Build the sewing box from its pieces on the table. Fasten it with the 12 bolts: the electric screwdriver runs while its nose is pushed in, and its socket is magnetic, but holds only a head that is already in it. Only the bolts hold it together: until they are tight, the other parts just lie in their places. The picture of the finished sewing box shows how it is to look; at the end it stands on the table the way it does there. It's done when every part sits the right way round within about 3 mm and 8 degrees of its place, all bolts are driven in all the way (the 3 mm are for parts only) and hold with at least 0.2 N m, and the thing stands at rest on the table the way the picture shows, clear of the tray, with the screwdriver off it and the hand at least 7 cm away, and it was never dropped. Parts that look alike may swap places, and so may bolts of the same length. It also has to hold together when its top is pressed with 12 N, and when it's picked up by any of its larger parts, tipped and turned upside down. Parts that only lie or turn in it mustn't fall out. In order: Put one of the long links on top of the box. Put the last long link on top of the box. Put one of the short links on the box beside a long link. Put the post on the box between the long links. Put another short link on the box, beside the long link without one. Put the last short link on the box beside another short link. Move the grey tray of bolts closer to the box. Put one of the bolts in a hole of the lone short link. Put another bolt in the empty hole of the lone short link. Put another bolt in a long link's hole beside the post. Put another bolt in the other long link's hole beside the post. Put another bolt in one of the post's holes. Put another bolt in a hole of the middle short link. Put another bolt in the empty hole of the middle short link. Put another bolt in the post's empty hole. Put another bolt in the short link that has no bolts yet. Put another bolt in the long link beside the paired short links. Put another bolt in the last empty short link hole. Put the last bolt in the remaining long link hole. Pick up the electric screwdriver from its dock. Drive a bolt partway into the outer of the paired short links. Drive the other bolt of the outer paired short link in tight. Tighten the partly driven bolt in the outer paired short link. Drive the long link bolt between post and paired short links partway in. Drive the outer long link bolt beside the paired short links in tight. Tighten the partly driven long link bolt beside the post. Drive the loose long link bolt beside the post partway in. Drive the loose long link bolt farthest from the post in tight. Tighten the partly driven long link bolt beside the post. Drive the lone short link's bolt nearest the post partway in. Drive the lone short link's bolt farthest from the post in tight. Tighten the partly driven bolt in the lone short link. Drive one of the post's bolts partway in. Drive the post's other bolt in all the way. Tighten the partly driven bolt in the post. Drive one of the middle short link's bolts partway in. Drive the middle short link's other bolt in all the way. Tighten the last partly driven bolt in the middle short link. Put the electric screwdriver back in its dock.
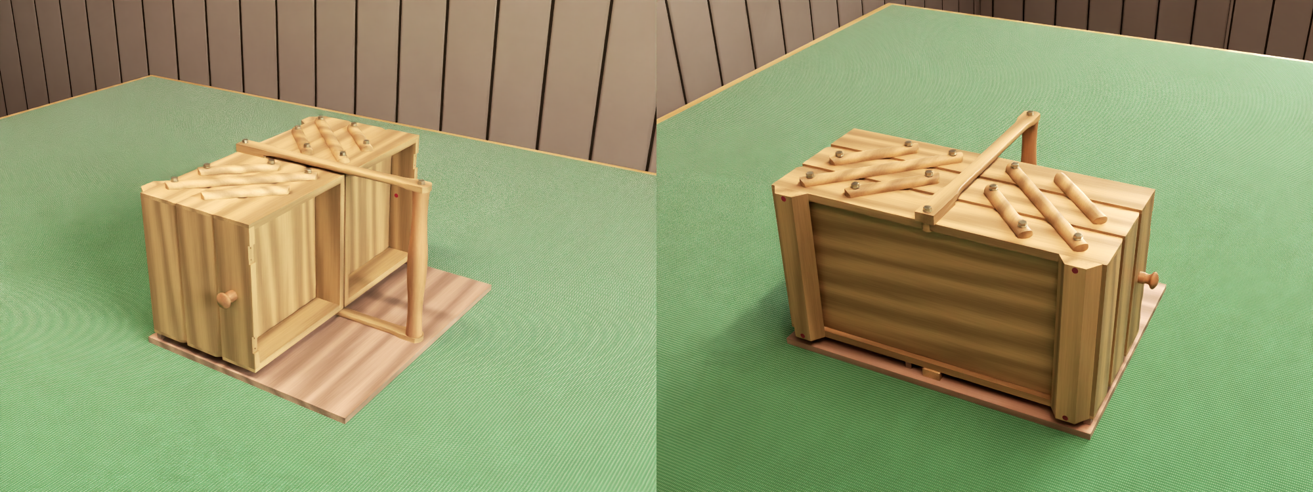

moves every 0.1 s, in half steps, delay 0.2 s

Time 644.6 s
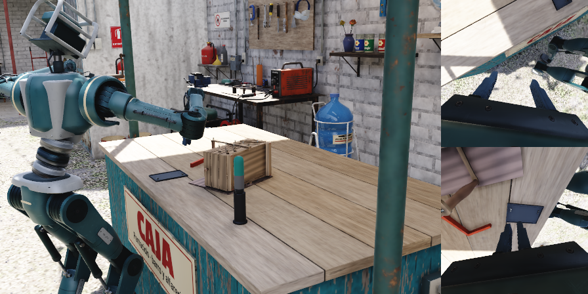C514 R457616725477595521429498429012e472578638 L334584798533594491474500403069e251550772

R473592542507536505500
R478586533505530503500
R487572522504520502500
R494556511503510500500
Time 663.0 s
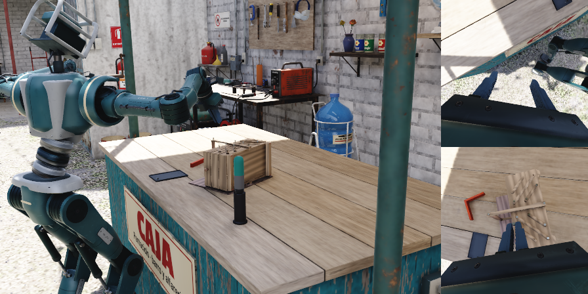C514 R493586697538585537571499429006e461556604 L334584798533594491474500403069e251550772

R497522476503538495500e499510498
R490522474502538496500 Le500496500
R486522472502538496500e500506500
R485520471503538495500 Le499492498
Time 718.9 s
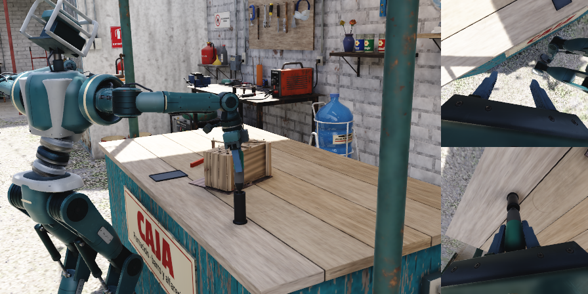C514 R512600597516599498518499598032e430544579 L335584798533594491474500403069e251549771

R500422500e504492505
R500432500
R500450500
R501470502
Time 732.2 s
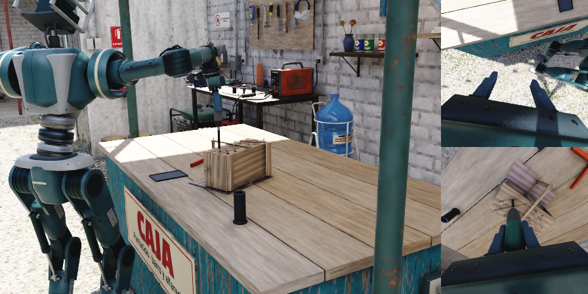C514 R496571691516599502492500600032e464521619 L303562792534594500500500400069e229527745

R500500500
hold
hold
hold
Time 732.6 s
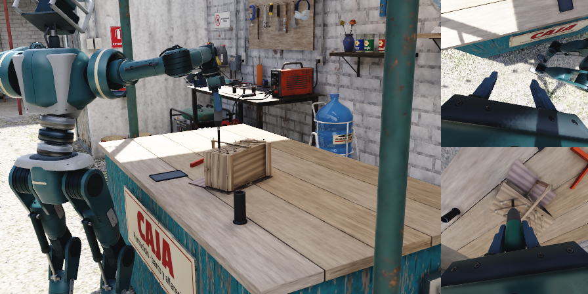C514 R496571691516599502492500600032e465521620 L303562792534594500500500400069e229527745

R500494500
R500484500
R501474507
R502468514
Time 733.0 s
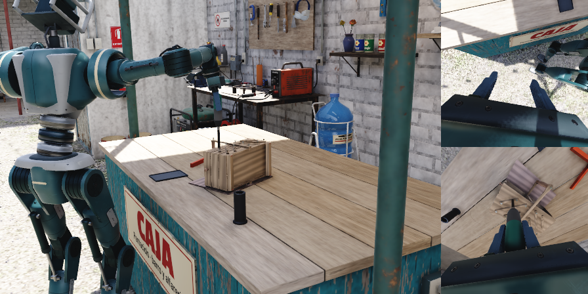C514 R496570691516599502492500600032e465521620 L303562792534594500500500400069e229527745

R504474520
R504482520
R503490513
hold
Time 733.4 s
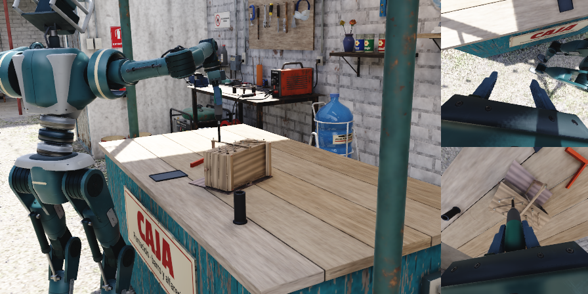C514 R497565694516599502492500600032e467522623 L303562792534594500500500400069e229527745

hold
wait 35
L502500499
R500492500 L511504498
R500486500 L526508496500502497496
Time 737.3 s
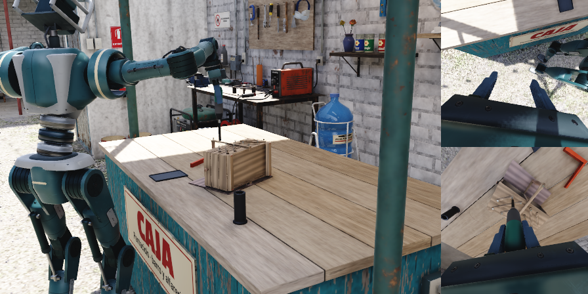C514 R497565695516599502492500600032e468523624 L303562792534594500500500400069e229527745

R498484501 L552514492499502493500
R498486504 L575518488499502490491
R495486512500496500500 L590520485499504487500
R490486522500494500500 L597518484501504486486
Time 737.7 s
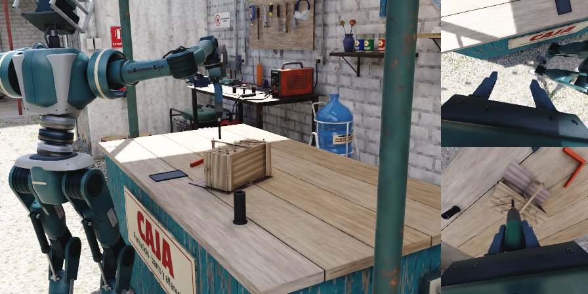C514 R497562695516599502492500600032e468523624 L310564791537593499499500400069e232527749

R484486527500492500500 L600520484501504486500
R484486530500492500500 L599524483501504486488e544494547
R482492534500490500500e516516531 L599524480498504486500
R480496538500490500500 L601522476500504484495e551498546
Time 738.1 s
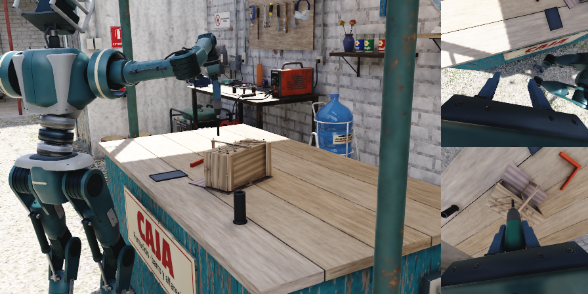C514 R495560700516599502487500599032e471524629 L331569788546589498496500400052e240526759

R479502542500490500500e519524540 L600524471499504487500
R478500545500488500500 L598522470501504486496e557498544
R477504544500488500500e517524544 L596526464498504486500
R477500544501488502500 L595522463500504484495
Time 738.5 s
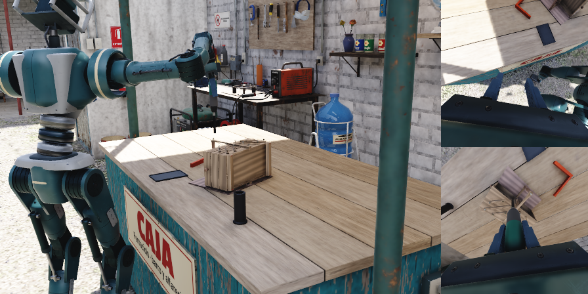C514 R491560708516599503480500598032e475528637 L352574782554584496493500400043e251527768

R477504544501488502500 L594526458499502487500e567512537
R477502544500488500500 L594522458501504486496
R479502542500488500500 L593522461500504484500
R479502542500488500500 L593524464498504486495e579520527
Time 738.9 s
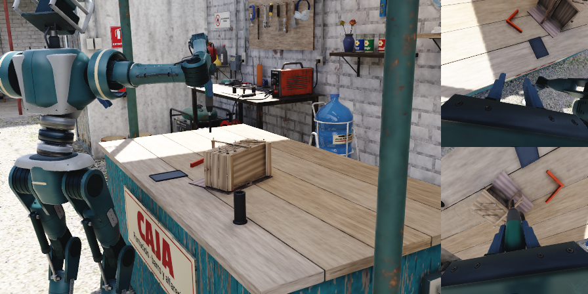C514 R487560718515599505472499596032e478531646 L372579774561579494490500400034e266529776

R478500545502488499500 L597524466498504486500
R476502545502488499500 L599526467498504486495
R476502545500488500500e504510547 L597524468498502486500
R477502544500488500500 L600524469499502487496
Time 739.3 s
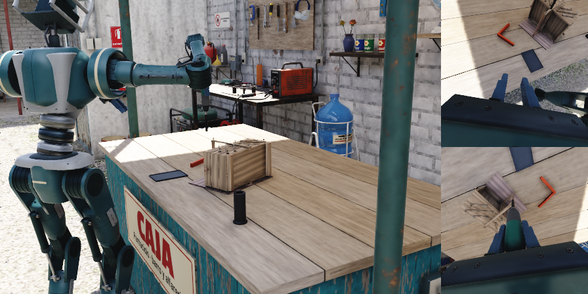C514 R482561727515599506463500593032e479536656 L392584766569572490487499401024e283534781

R477504544500488500500 L601524467501504486500
R476504542500490500500 L601526470498504486495e587540493
R476500542500490500500e500502543 L598524473498504486500
R477500541500488500500 L597522474498502486495
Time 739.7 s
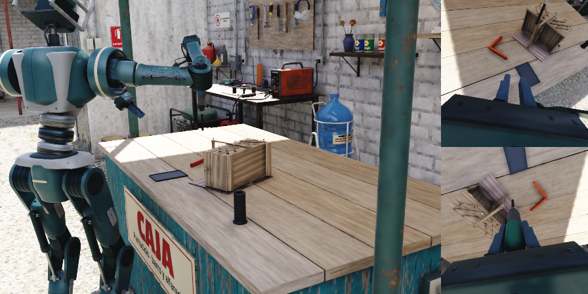C514 R478562736514599507455500590032e480538667 L413589758575565487484500401015e302542781

R480496538503488500500e498490534 L595520472498502486500
R481500536501490502500 L593520472499502487500
R482500534500492500500e497492530 L593522472499504487500
R484502530500492500500 L591524474498504486491
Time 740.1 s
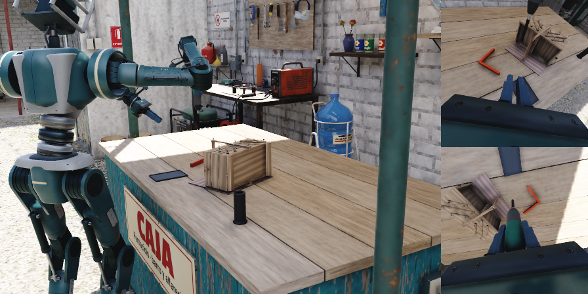C514 R473562745514599509449499586032e479537674 L433594752581557484481499402009e319550776

R488500523502494499500 L585522476499502487500
R492500515500496500500 L576518481501502489500
R495498512500496500500 L556512488501502492500e549510468
R495500510e499494508 L536510495500500494500
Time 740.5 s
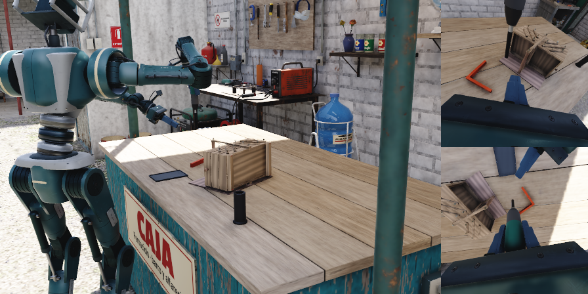C514 R470563751513599509444500583032e478537679 L452598745585549481478499402000e335555766

R495500507
L504500502
hold
hold
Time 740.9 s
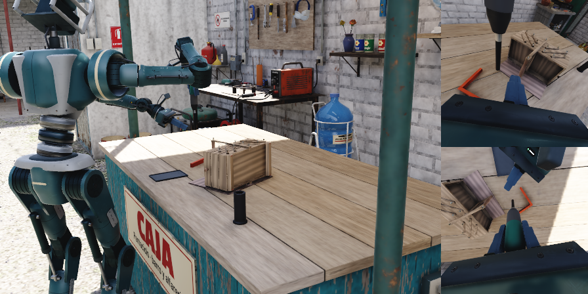C514 R470563753513599509443500582032e478536680 L458600744586546480478500403000e339556764

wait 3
L500500500 B499499500
B497496500
B492491500
B486485500
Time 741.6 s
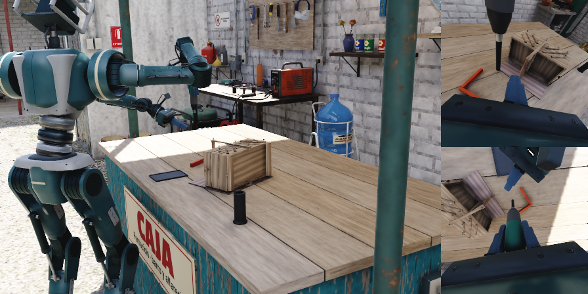C514 R470563752513599509443500582032e479536679 L458600744586547481478500402000e339556763

B480479500
B476474500
B473470500
B470467501
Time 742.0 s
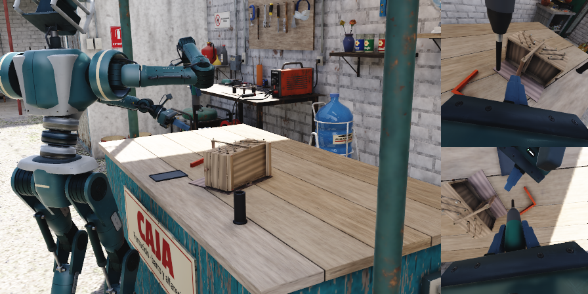C514 R474563744513599509443500582032e484536670 L463600735586546480478500402000e344556753

B468464501
R500496497 B467463500
B466463500
B467464500
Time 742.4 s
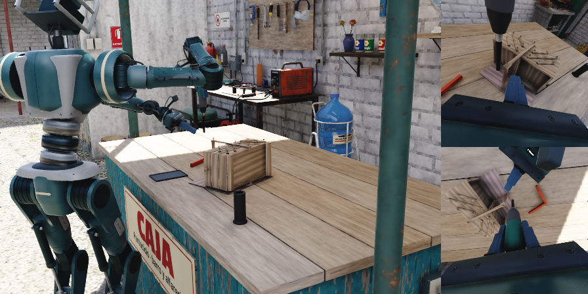C514 R483563727513599509443500582032e493536653 L471600719586547481478500402000e353556736

B468465501
B470467501
B474471500
B478475500
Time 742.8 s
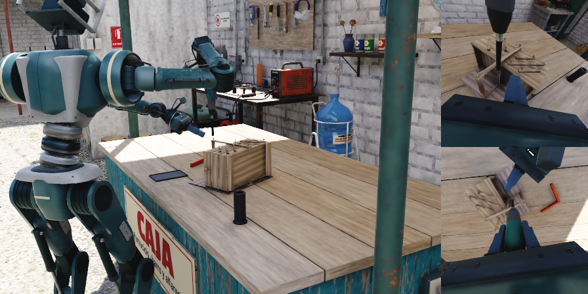C514 R492563709513599509443500582032e502536635 L481600701586547481478500402000e362556718

B482480500
B486485500
B492491500
hold
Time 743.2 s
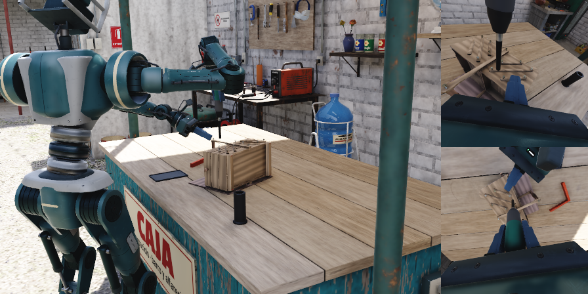C514 R499563697513599510443500582032e508536624 L487600689586547481478500402000e368556708

hold
hold
hold
hold
